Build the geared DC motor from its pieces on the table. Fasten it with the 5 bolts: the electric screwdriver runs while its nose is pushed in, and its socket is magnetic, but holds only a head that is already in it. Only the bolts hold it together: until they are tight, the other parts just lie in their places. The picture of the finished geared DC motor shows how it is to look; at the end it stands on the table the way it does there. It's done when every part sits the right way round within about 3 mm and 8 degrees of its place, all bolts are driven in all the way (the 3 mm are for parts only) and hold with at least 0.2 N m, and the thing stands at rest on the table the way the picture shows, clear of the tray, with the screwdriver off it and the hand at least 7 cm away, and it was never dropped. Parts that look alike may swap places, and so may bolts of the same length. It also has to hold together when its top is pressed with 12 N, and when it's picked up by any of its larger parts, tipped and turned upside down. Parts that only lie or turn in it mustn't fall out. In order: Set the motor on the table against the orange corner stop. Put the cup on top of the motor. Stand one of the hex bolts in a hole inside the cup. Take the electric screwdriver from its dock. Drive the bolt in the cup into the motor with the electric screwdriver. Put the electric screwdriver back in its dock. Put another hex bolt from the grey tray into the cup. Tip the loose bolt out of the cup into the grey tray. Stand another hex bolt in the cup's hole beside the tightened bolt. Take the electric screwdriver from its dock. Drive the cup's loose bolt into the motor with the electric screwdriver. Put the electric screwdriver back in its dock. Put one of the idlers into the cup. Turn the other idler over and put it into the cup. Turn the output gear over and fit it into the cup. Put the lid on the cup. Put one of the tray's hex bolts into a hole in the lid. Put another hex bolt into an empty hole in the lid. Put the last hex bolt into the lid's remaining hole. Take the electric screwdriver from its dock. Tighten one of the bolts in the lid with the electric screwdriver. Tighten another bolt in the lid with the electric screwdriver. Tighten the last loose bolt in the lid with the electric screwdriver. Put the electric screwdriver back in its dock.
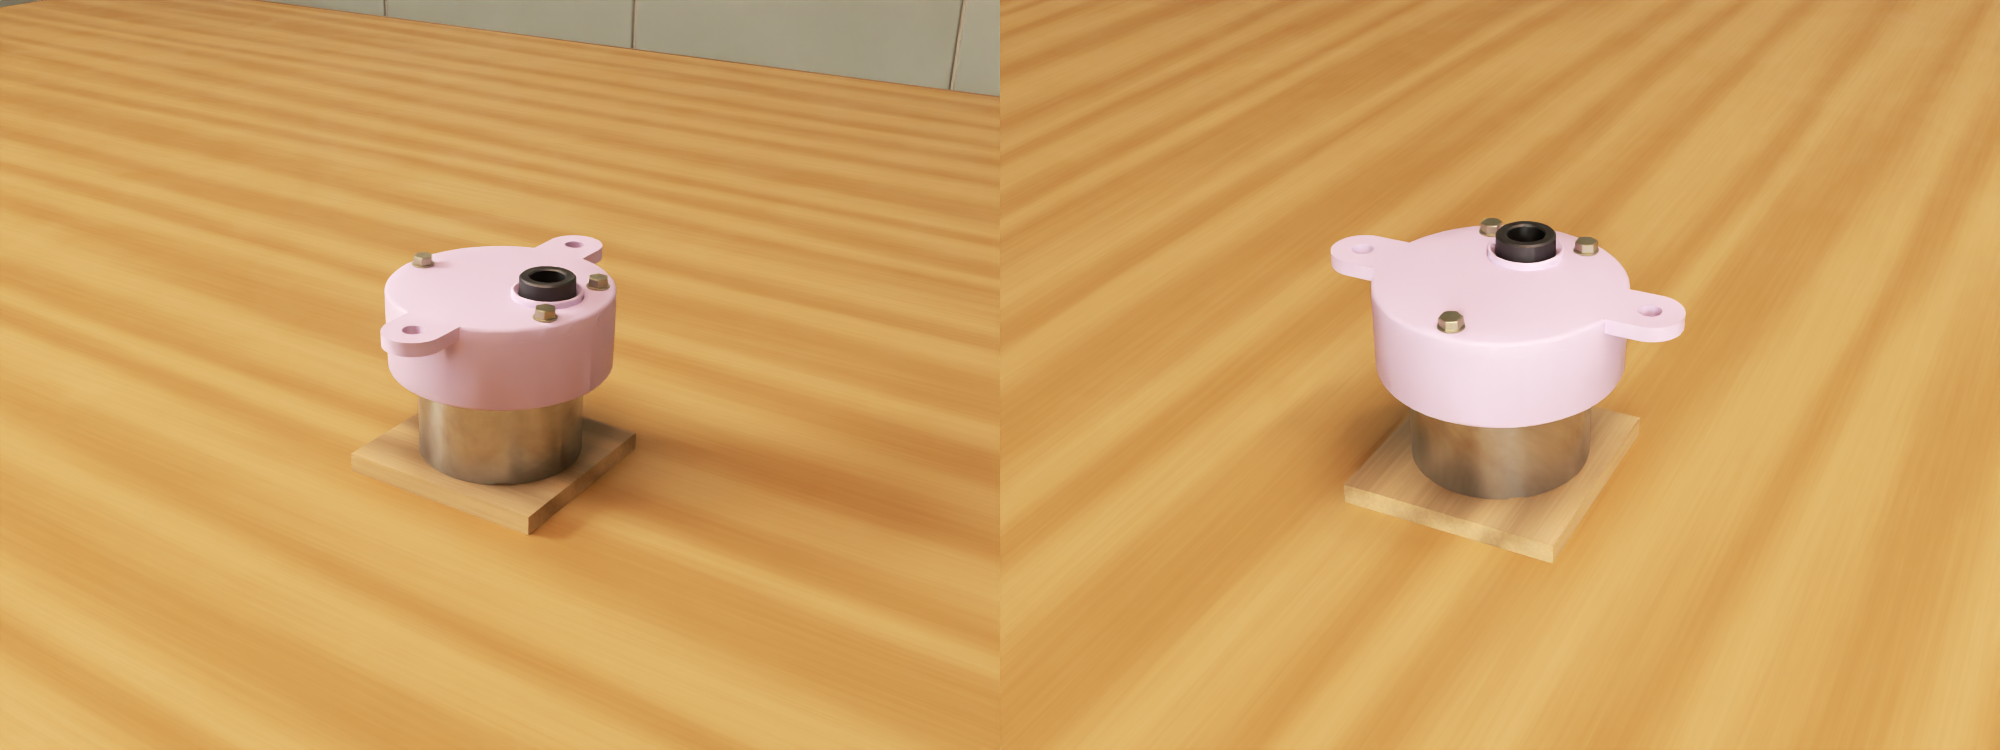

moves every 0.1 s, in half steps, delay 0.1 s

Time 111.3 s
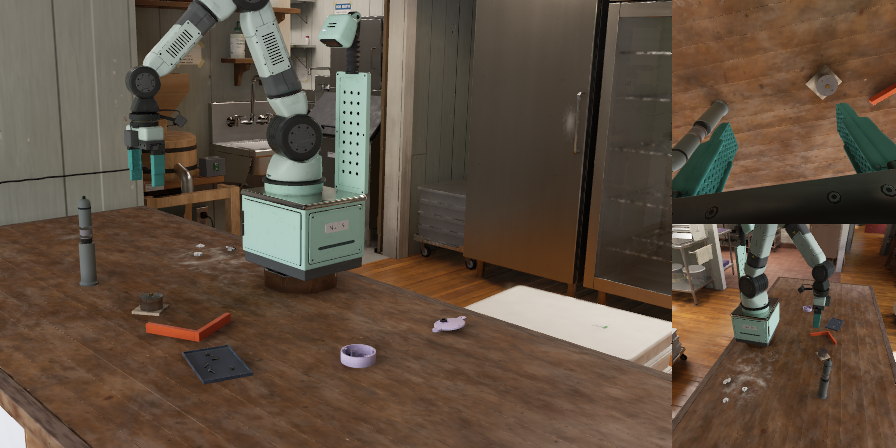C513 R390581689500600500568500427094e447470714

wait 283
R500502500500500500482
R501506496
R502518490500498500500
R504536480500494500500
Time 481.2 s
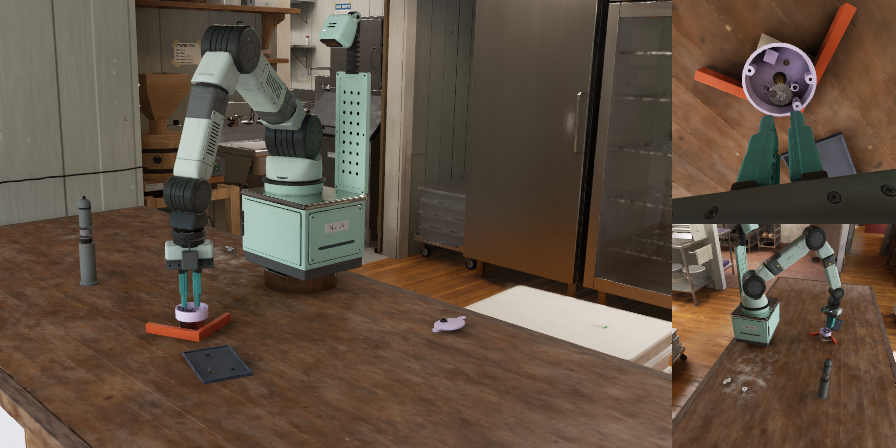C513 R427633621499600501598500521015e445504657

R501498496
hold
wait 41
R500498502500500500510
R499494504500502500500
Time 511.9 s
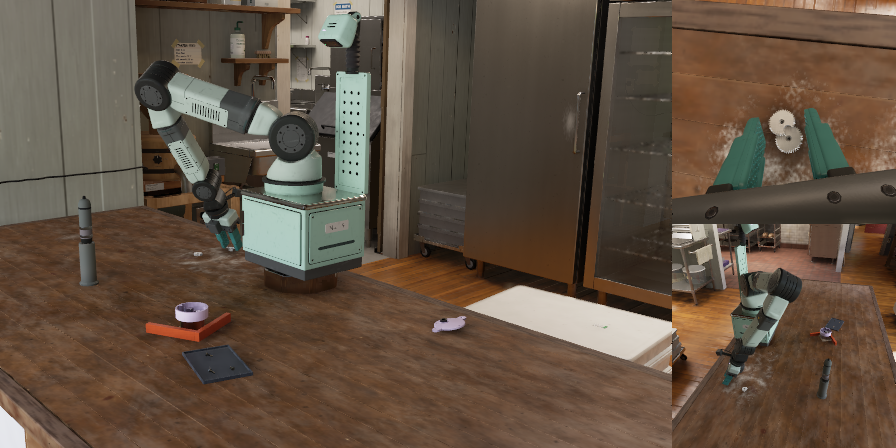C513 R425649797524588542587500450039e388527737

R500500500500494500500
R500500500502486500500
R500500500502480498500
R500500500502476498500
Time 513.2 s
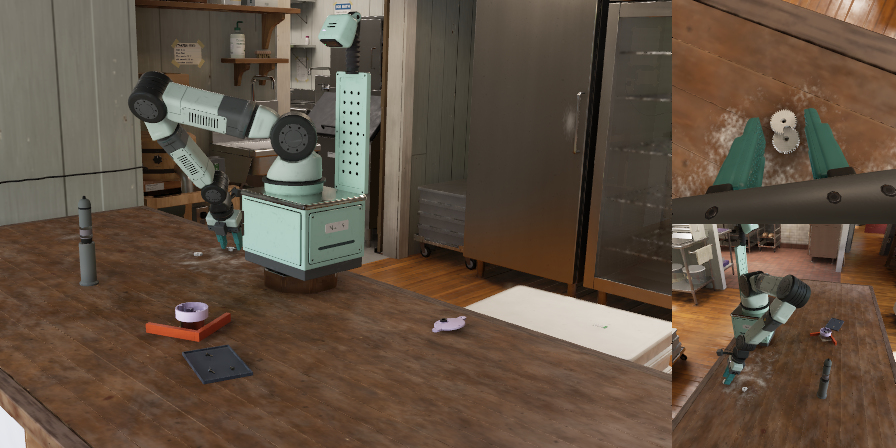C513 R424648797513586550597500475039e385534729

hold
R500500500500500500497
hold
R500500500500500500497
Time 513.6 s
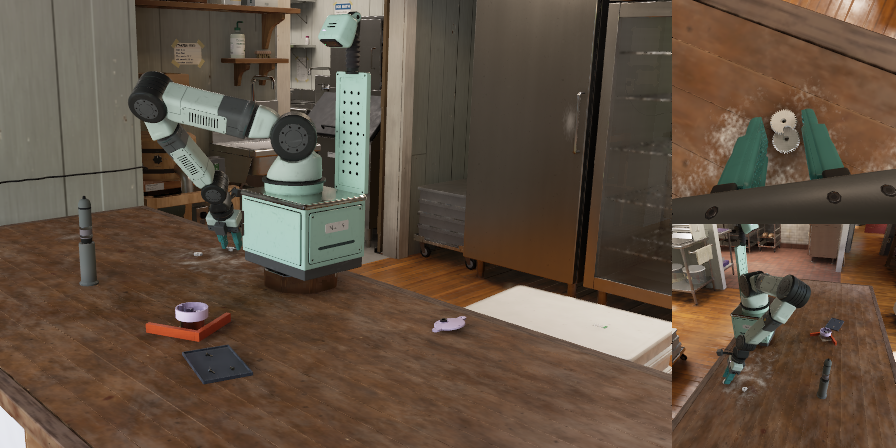C513 R424648797512586550597500475035e385534729

hold
R500500500500500500497
hold
R500500500500500500497
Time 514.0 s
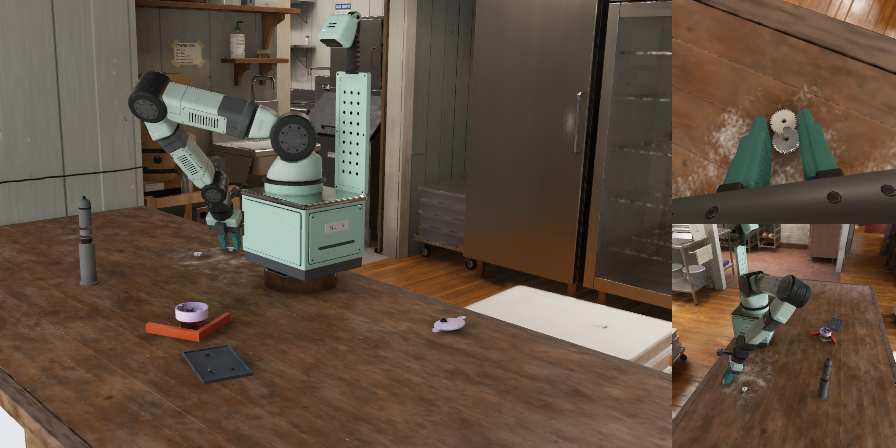C513 R424648797512586550597500475029e385534729

hold
R500500500500500500497
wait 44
R500498500
R500492500
R495478495498496500500
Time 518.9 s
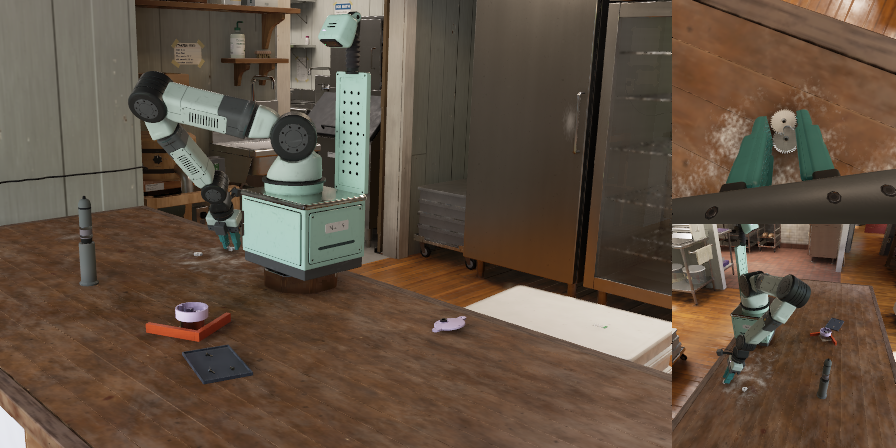C513 R424648797512586550597500475025e385534729

R484460487496490501500e517444497
R468452469491482502500
R450456447485476501500
R437466428481472502500
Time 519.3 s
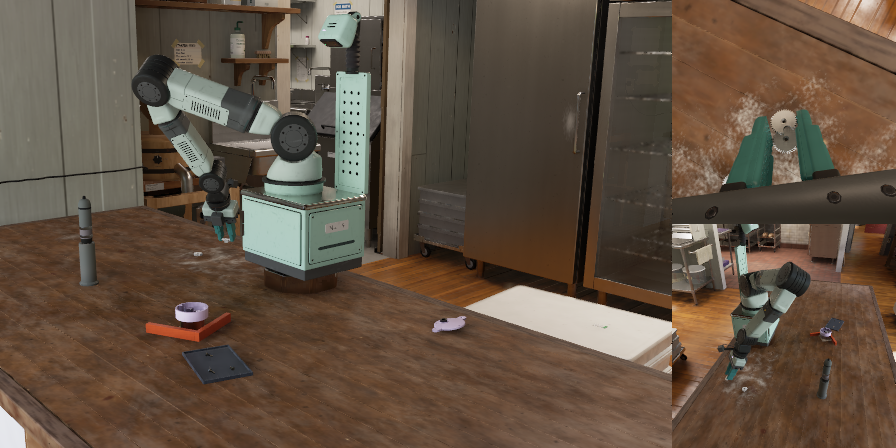C513 R420640793507588547599500484025e389524727

R435476419477472501500
R436482411475470501500
R439488408474470499500
R446492405472470496500
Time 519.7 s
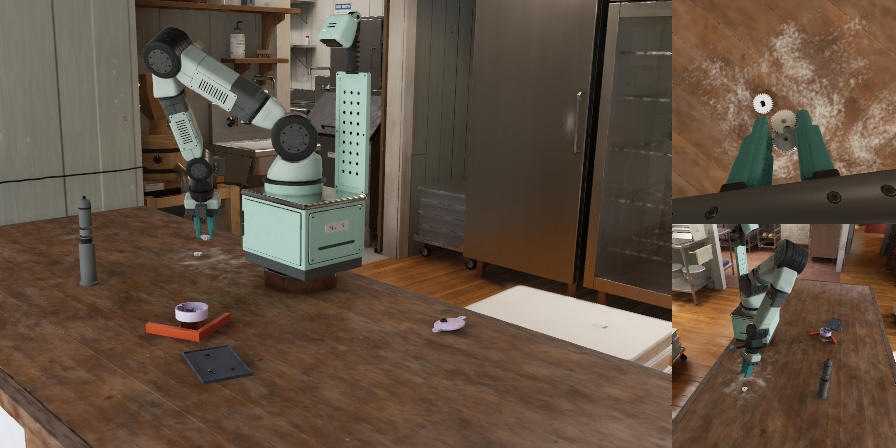C513 R408636778499594535600500503025e397506724

R450494404472472496500
R454496403472472496500
R457500399475470495500
R461500400477470493500
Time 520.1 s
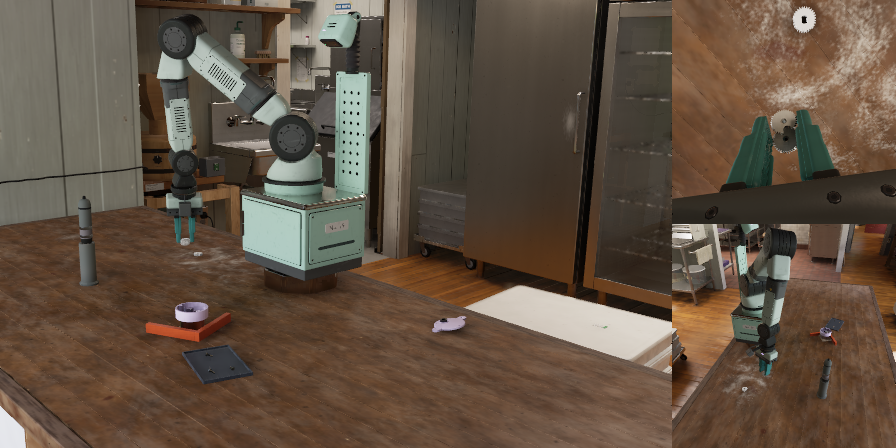C513 R396634755496599513596500526025e405496731

R464500397479470492500
R466500397485480495500
R469500400492500498500
R474500399496520499500
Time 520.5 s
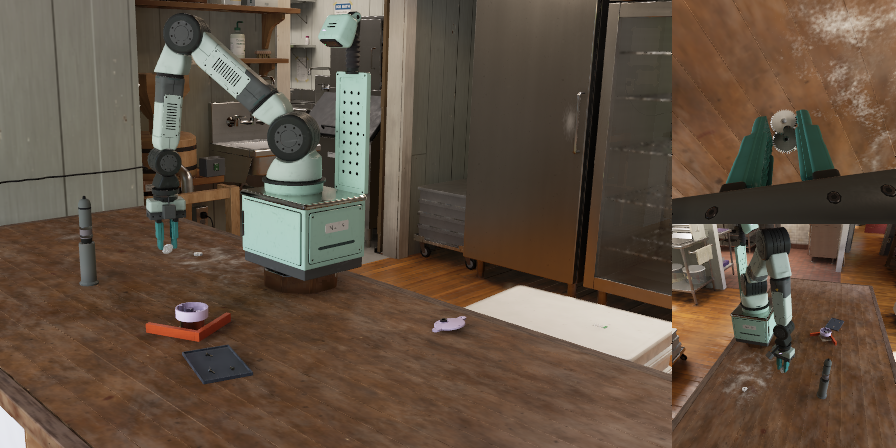C513 R389634737499600502591500542025e407495737

R481500402498534500500
R485498405498544500500
R488496408498552500500
R491494414500556500500
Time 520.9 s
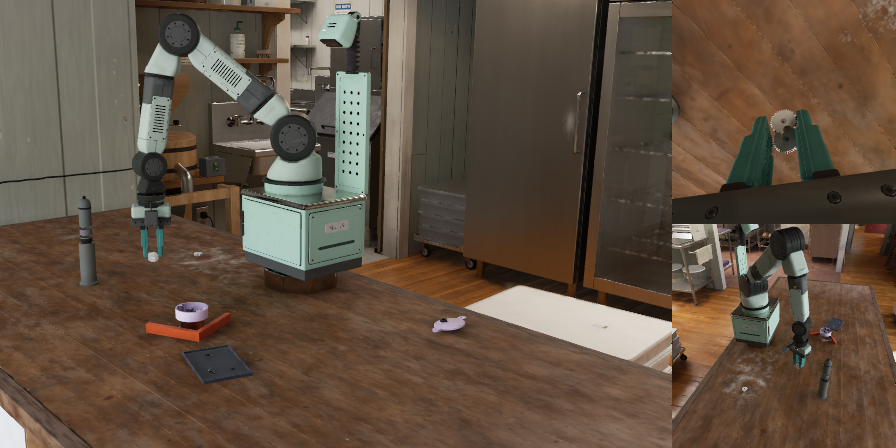C513 R384634714500600500599500517025e405496723

R494494419500556500500
R495496423500558500500e515502427
R498500430500558500500
R498500430500558500500
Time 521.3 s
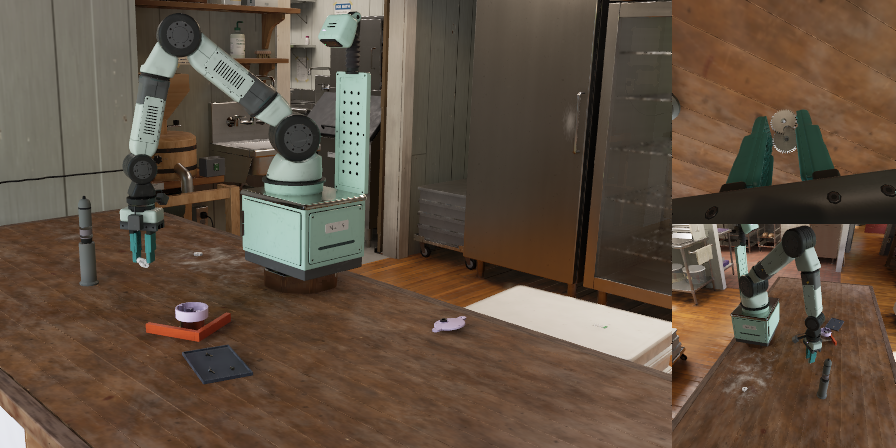C513 R383633699500600500598500481025e407496708

R501498433500558500500
R504496431498560500500
R503496433500560500500
R504498431500560500500
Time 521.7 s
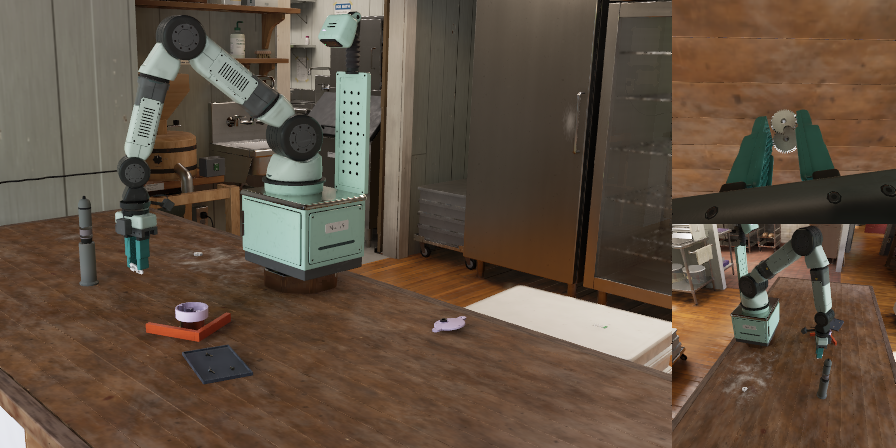C513 R383632684500600500581500441025e411497695

R507500434500558500500
R510500433500560500500
R510502431500560500500
R512504429500558502500
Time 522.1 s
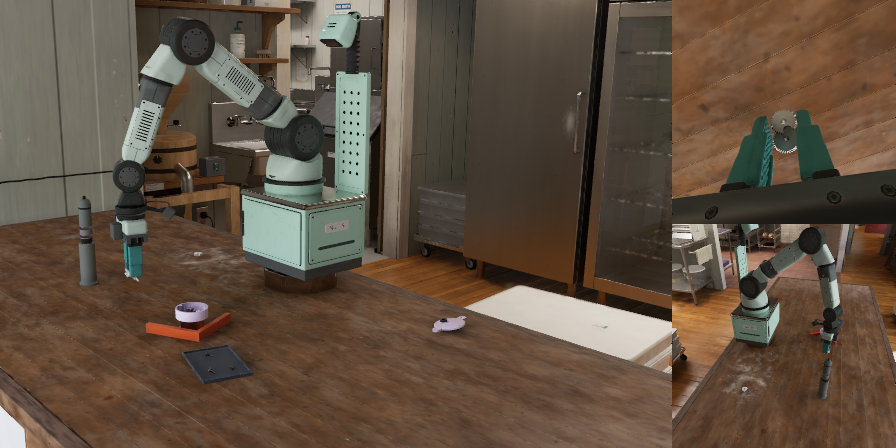C513 R385632670500600500548500412025e417499682

R519504428500558502500
R523504427500556500500
R523506425500554500500
R529512420500552500500
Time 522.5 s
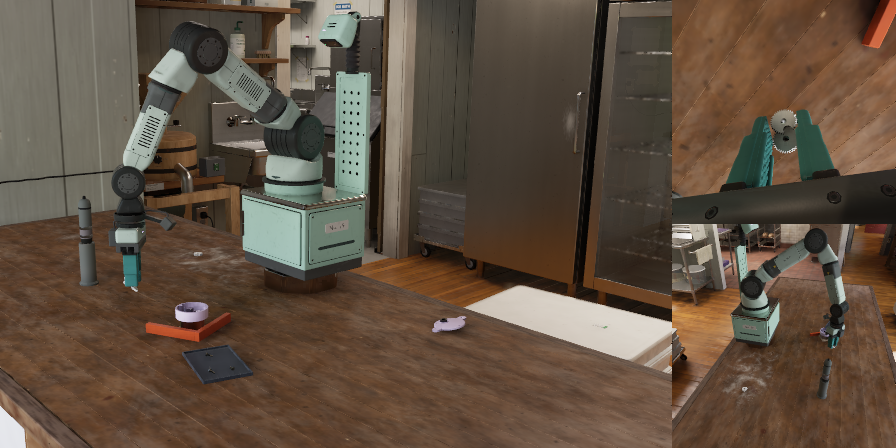C513 R389633653500600500503500400025e426503669

R534518415498550500500
R532526421498542500500
R528534434500530500500
R519536455500518500500
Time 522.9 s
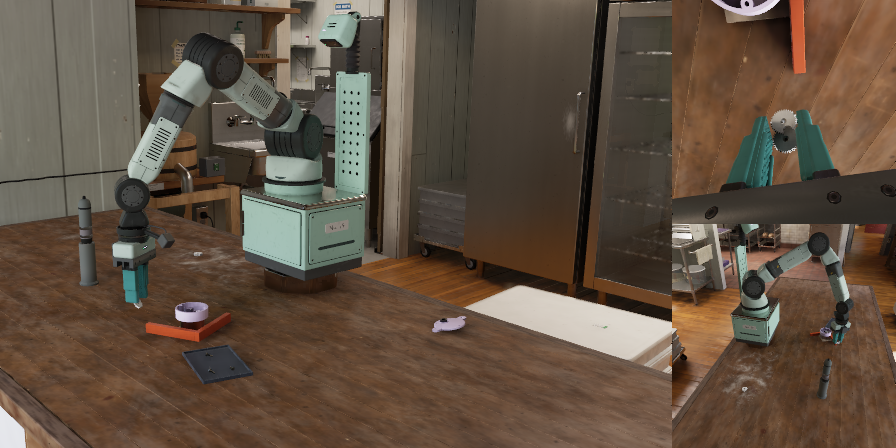C513 R395637636500600500470500405025e435510657

R511534476500510500500
R504526491500506502500
R500514498
hold
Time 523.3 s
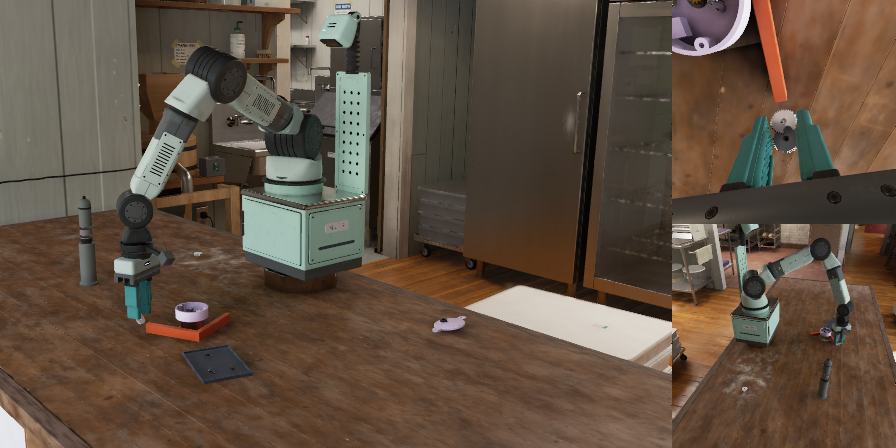C513 R397644631500600500463500407025e438517652

hold
hold
R500500500
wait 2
R502500498
R507500497
R509500496
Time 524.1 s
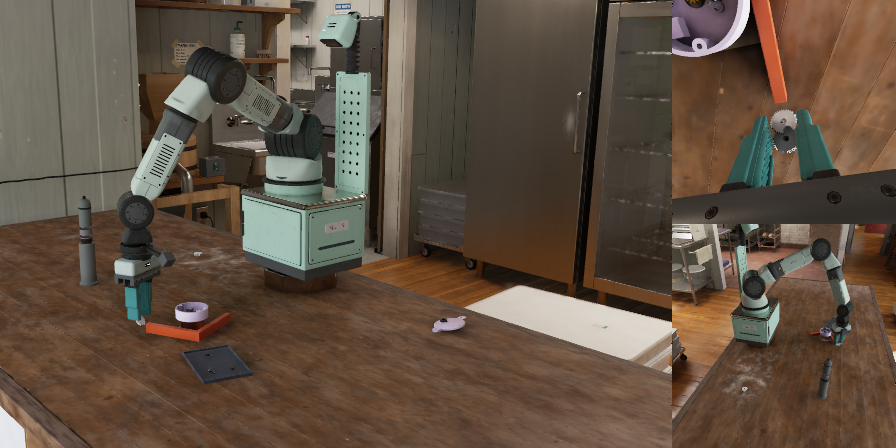C513 R397644631499600500463500407025e438517652

R509498496
R507498497
R509494498
R513490497
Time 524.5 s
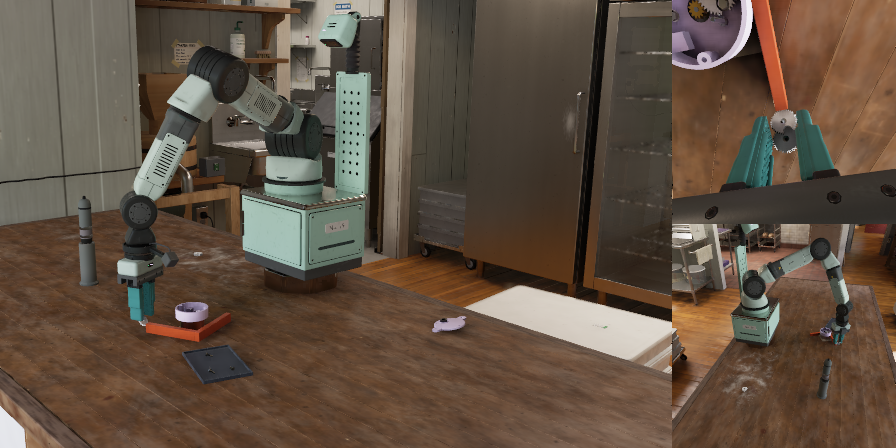C513 R399644631499600500463500407025e439516651

R515490495500500498500
R513494495
R513496495
R513500495
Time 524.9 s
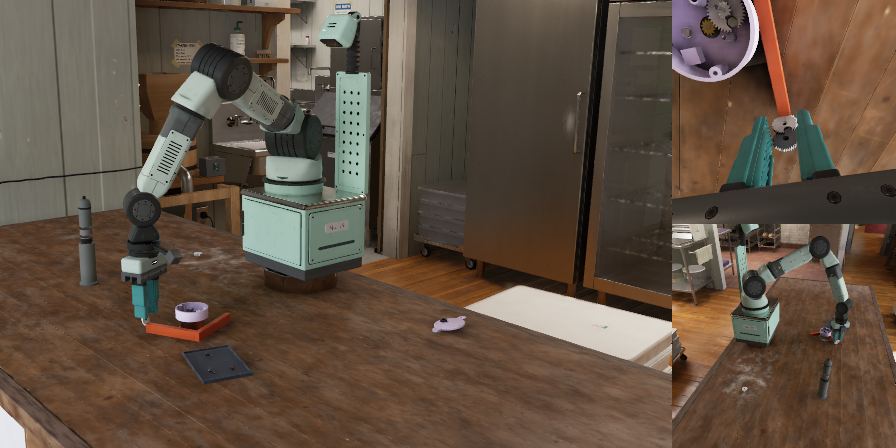C513 R402642630500600500463500407026e441515651

R513504495
R511506496
R511506496
R509506498
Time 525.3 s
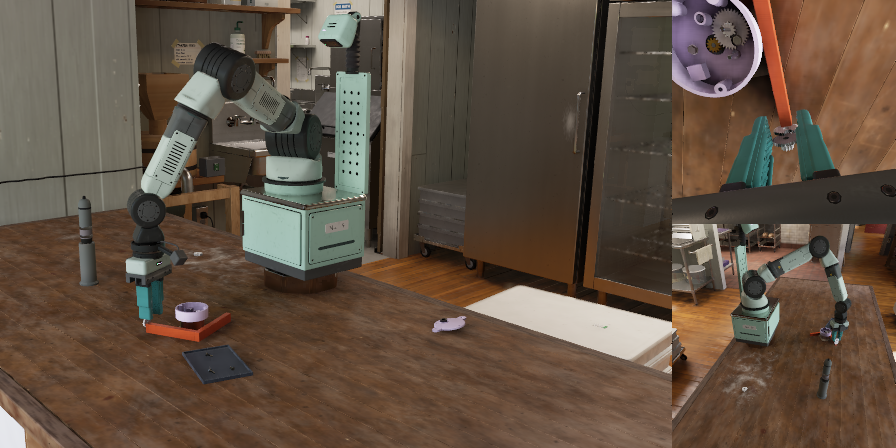C513 R404642629500600500463500407026e443515650

R507508497
R506510499
R504510499
R502510500
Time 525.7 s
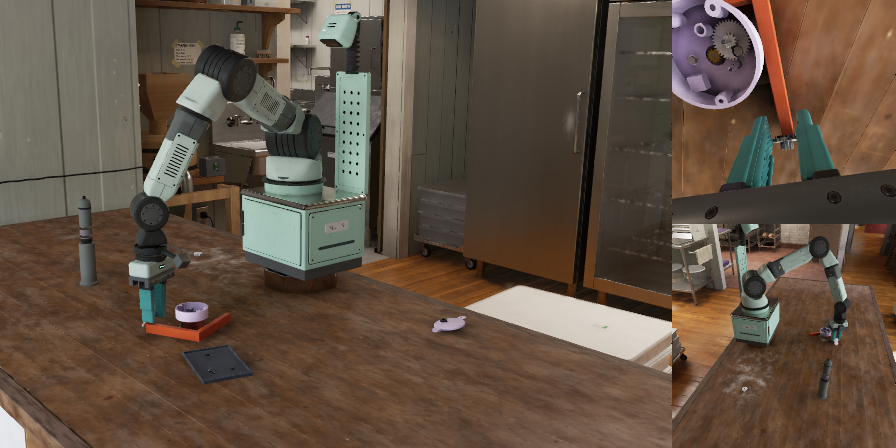C513 R406644628500600500463500407026e443516650

R500508500
R498506500
hold
hold
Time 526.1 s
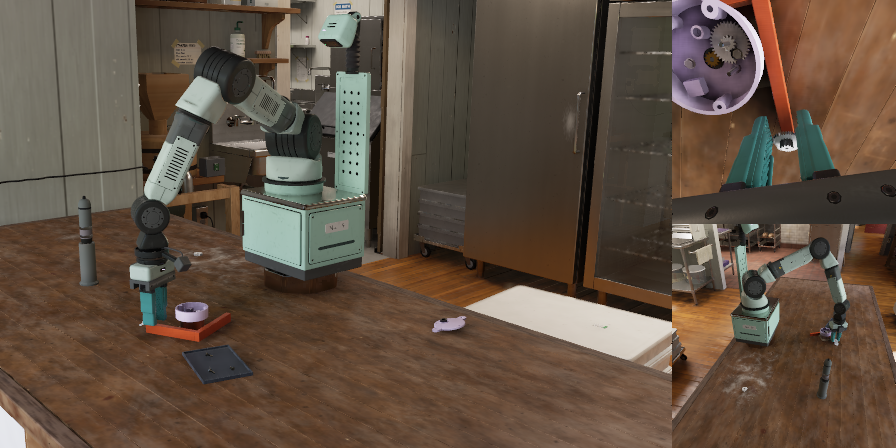C513 R406646628500600500463500407026e443517649

hold
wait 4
R500494500
R500488500
R494474501
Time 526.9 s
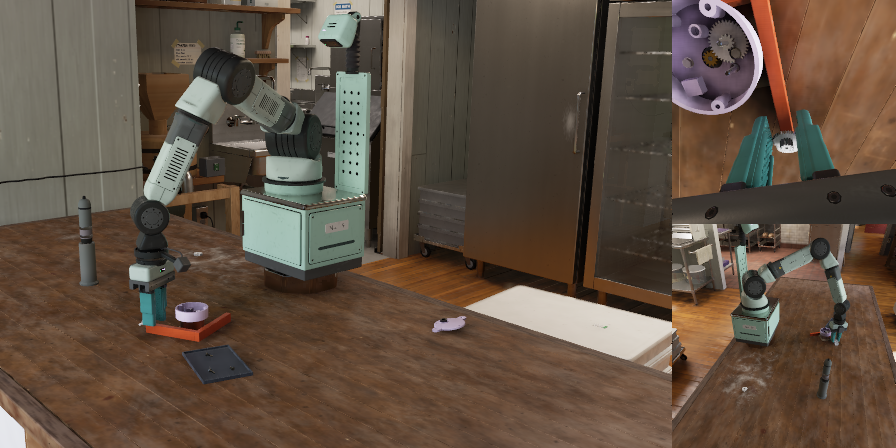C513 R406645628500600500463500407025e443517649

R483466505
R460472516
R438486526
R428500530
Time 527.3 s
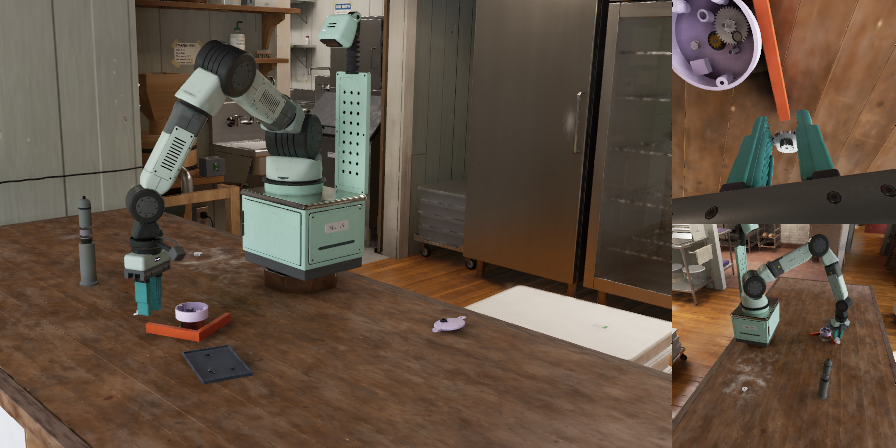C513 R403640629500600500463500407025e442513652

R435510528
R444520523e462526507
R458526516
R476526509
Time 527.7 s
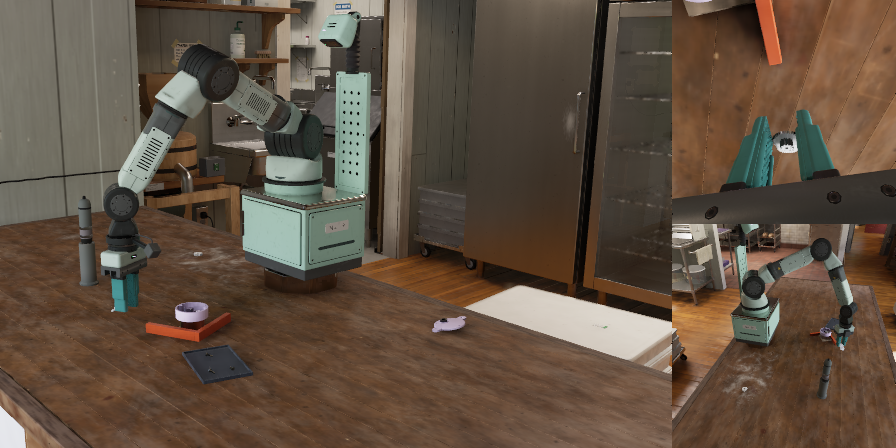C513 R390640635500600500463500407025e433517655

R487520505
R496514501
R500508498
R509508496
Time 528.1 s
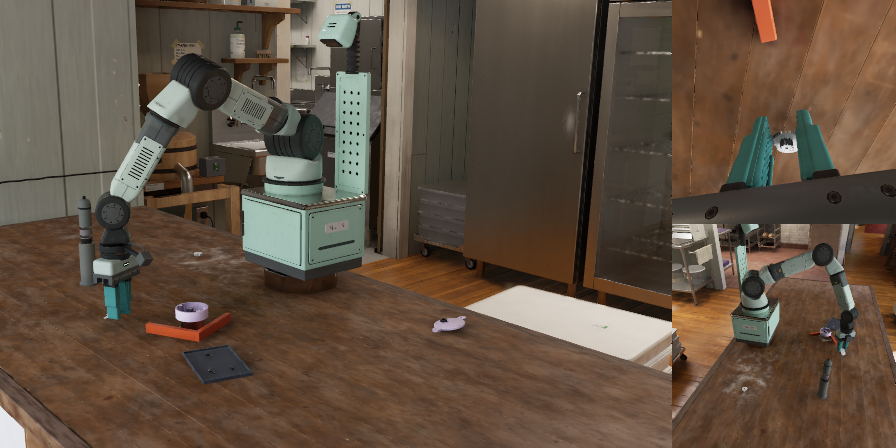C513 R385646637500600500463500407025e429521654

R513512495
R515516495
R513516497
hold
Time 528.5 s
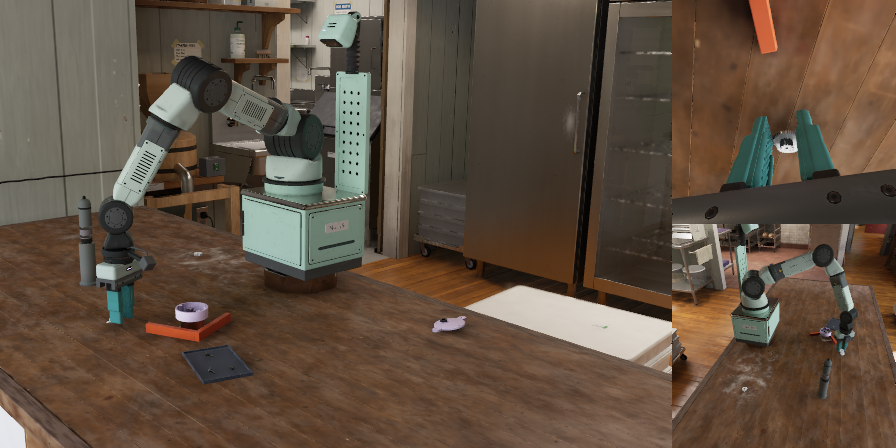C513 R387648636500600500463500407025e430522653

R502502500
hold
hold
hold
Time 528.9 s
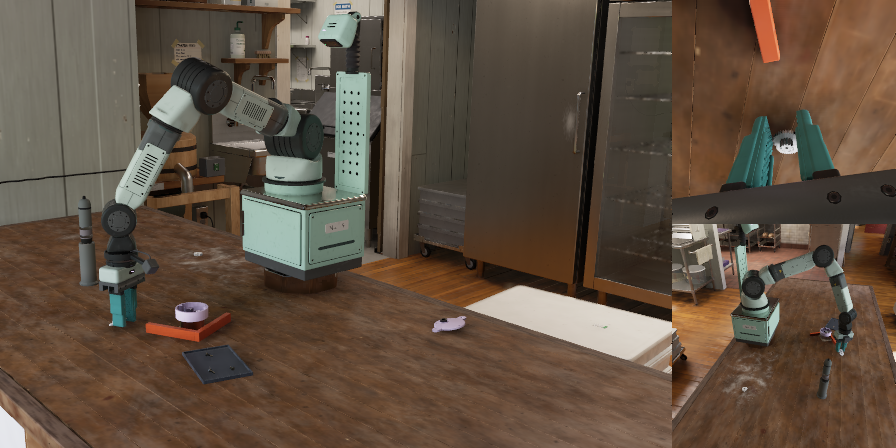C513 R388649636500600500463500407025e430523653

hold
R500502500
R502506500
R502508498
R500510498
R501510496
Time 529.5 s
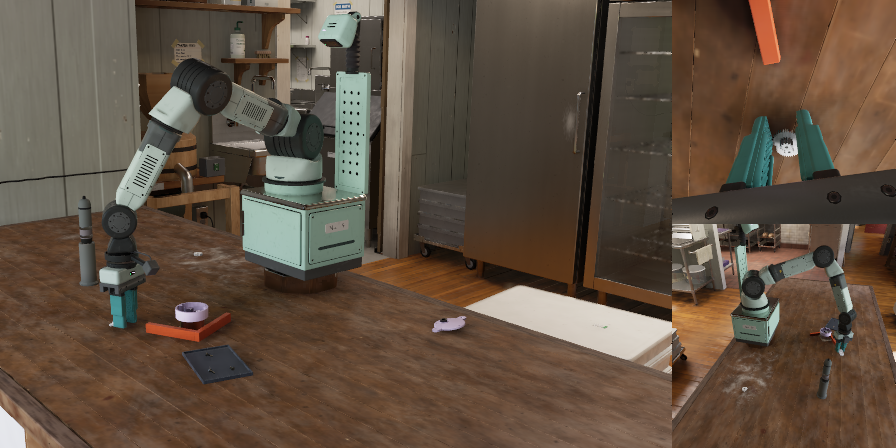C513 R388650636500600500463500407026e430523653

R502510498
hold
hold
R500500500
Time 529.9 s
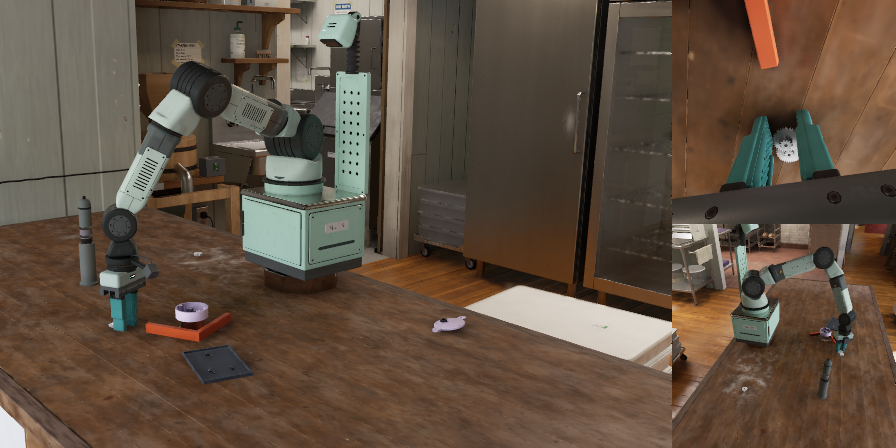C513 R388651635500600500463500407025e429524652

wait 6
R500500500500500500514
hold
hold
hold
hold
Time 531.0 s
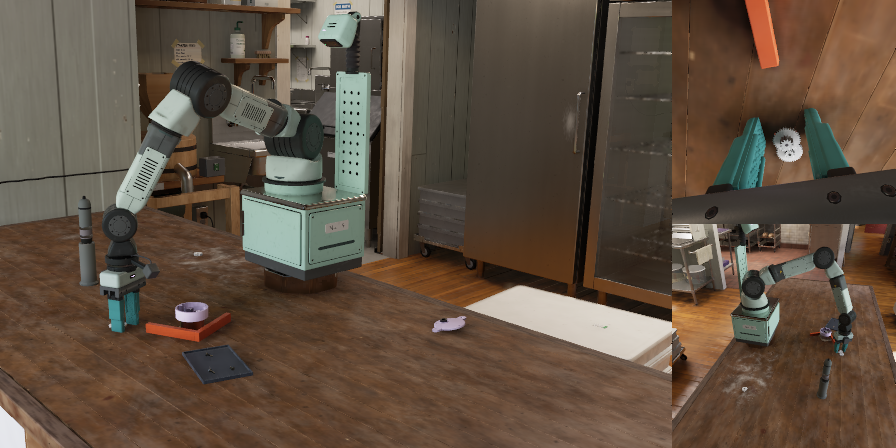C513 R388651635500600500463500407039e429524653

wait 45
R500498500
R500494500
R500490500500500500485
R500478498500496500500
R499464496500488500500
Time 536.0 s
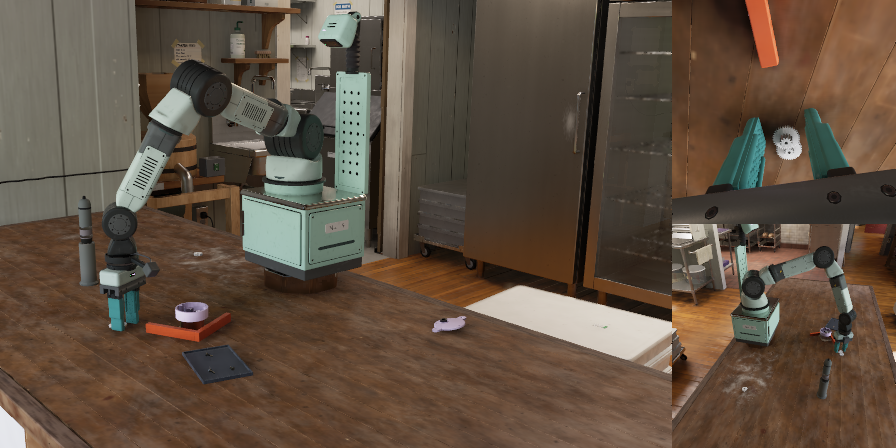C513 R388650635500600500463500407039e430524653

R499470496500470500500
R498486498500450500500
R498496498500440500500
R498496498500436500500
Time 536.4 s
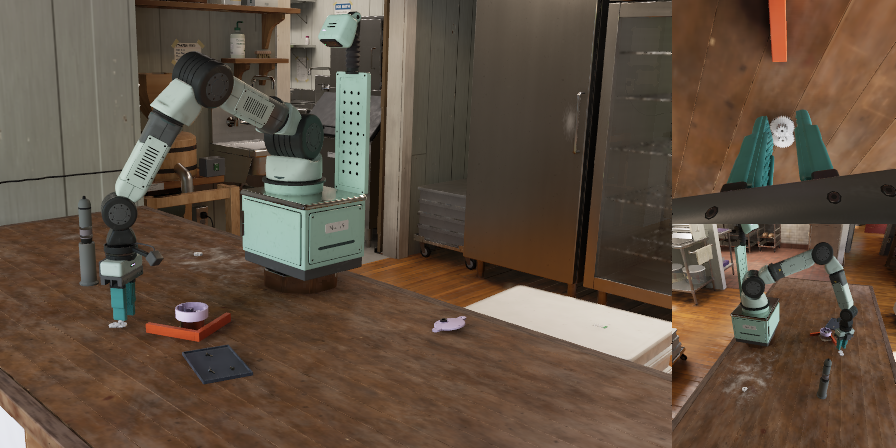C513 R388645634500600500483500401024e430519655

R500496500500438500500
R500496500500438500500
R500498500500438500500
R500498498500438500500
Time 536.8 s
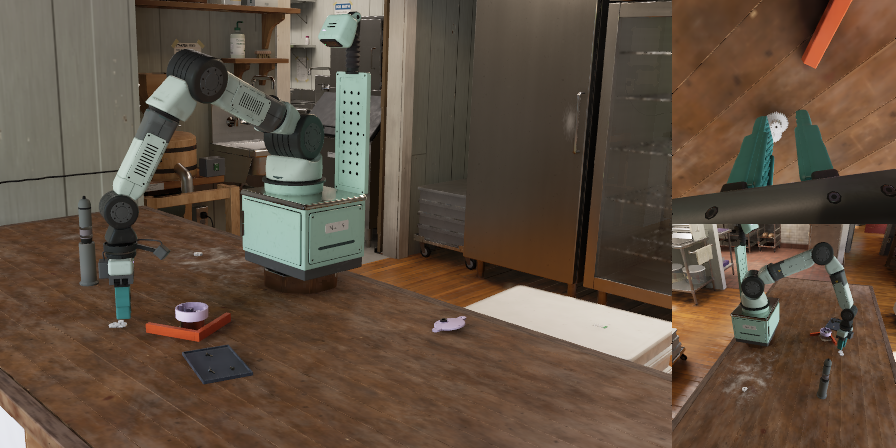C513 R388644634500600500523500403024e426517658

R500498498500440500500
R498498498500438500500
R498498500500438500500
R500498500500438500500
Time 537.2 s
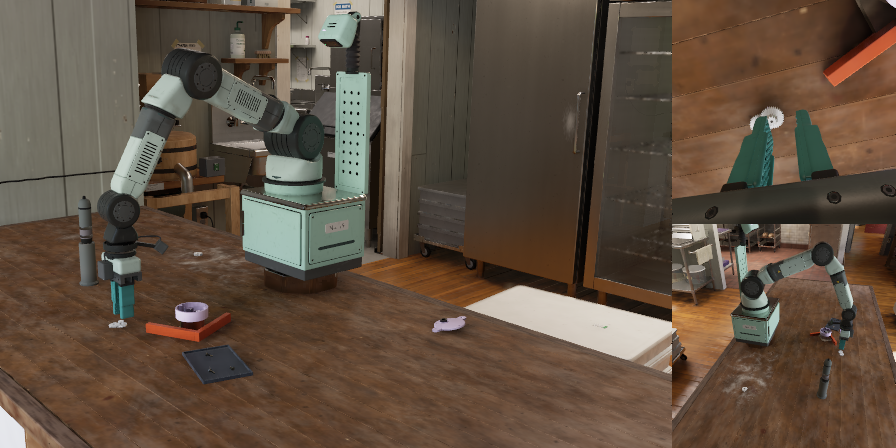C513 R388644634500600500568500427024e423517661

R502498500500438500500
R500498500500438500500
R500498500500438500500
R500498498500438500500
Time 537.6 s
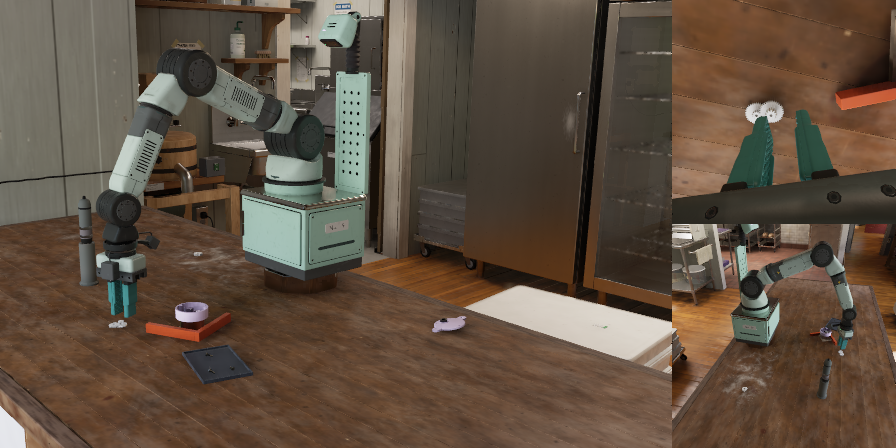C513 R388643634500600500594500465024e420516664

R500498498500438500500
R498498500500438500500
R498498500500440500500
R500498500500442500500
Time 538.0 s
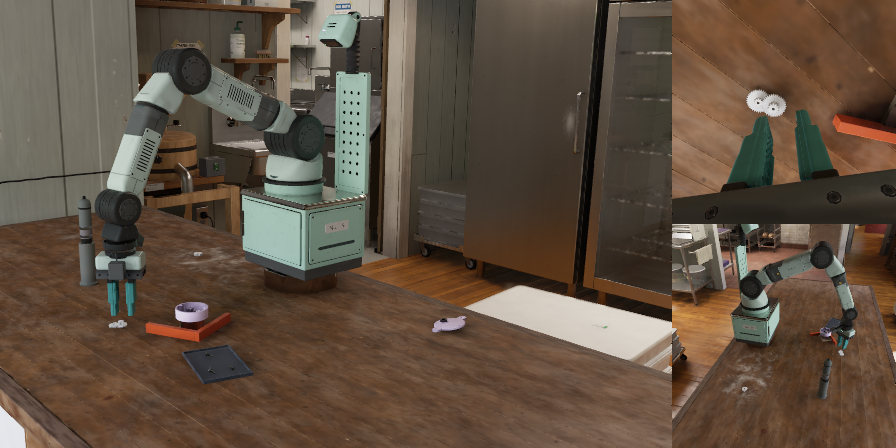C513 R388643634500600500599500510024e416516668

R500498498500448500500
R500496498500454500500
R500496498500464500500
R500496500500476500500
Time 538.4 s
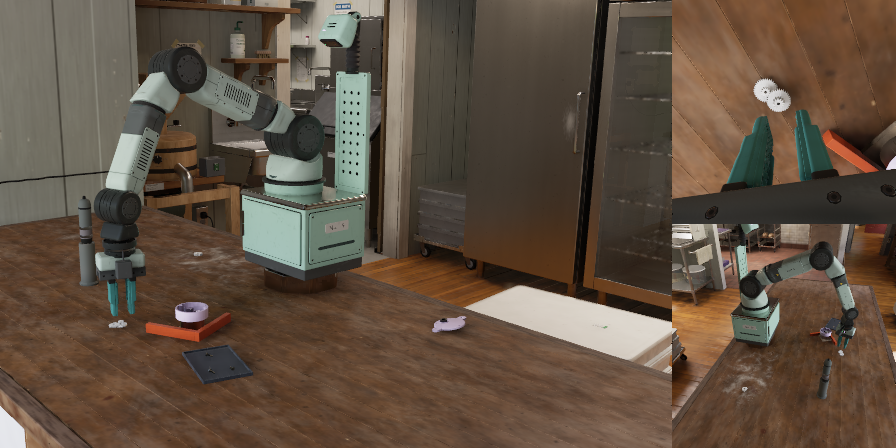C513 R388642633500600500588500547024e413516671

R500498500500486500500
R500500500500492500500
hold
hold
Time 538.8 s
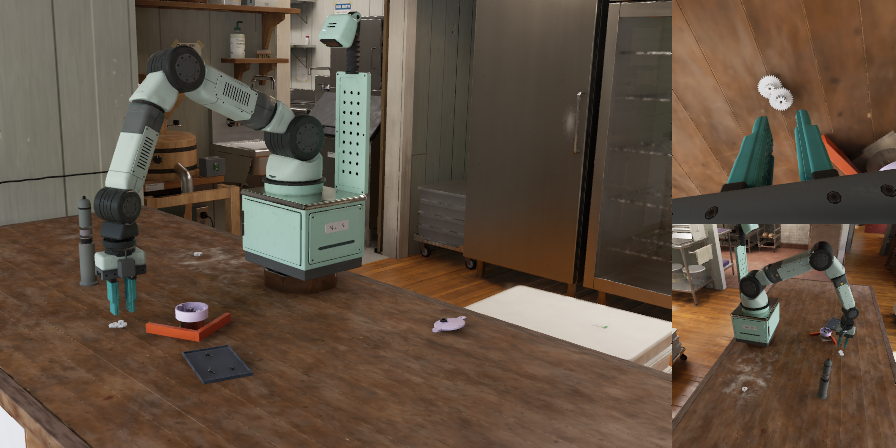C513 R388642633500600500581500558024e413516672

hold
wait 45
R500504502
R497512504
R494522507
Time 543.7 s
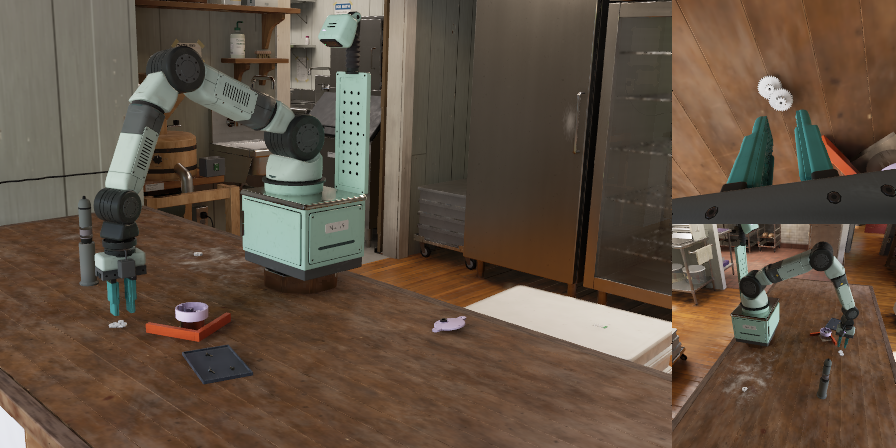C513 R388643633500600500581500558024e412516672

R494526509
R496520507
R498512502
R498504500500498500500
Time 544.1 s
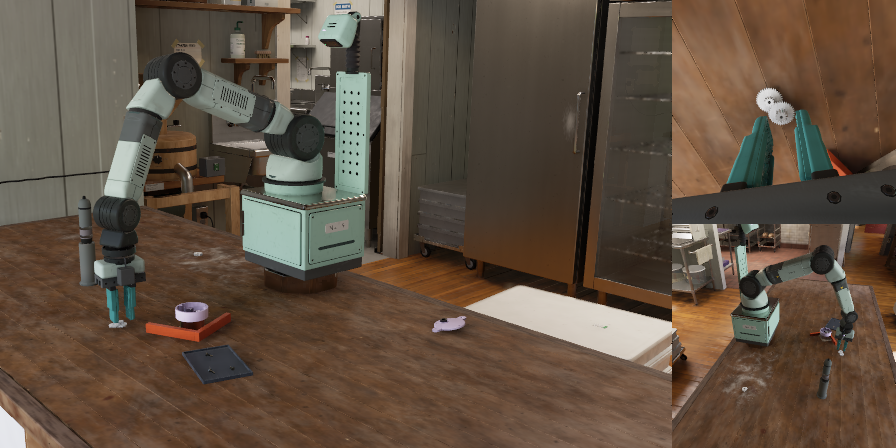C513 R387647635500600500581500558024e411519671

R500502500
hold
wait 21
R500500500500500500493
R500502500
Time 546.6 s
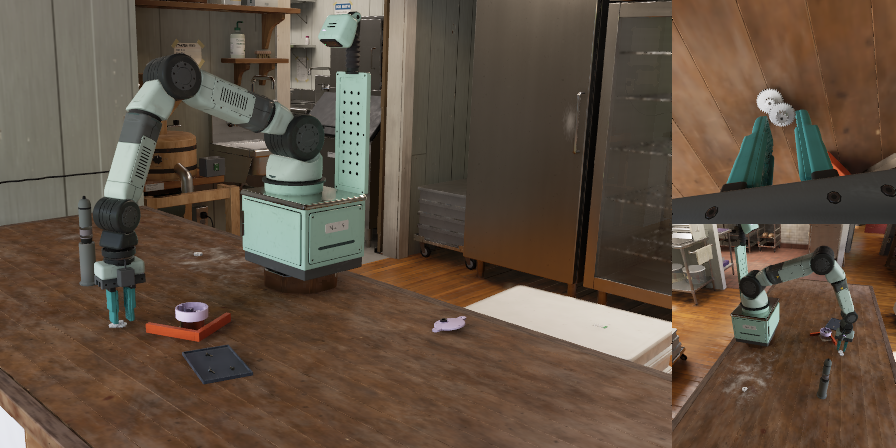C513 R387647635500600500581500559024e410520671

R500506500
R500508500
R500508500
R500506500
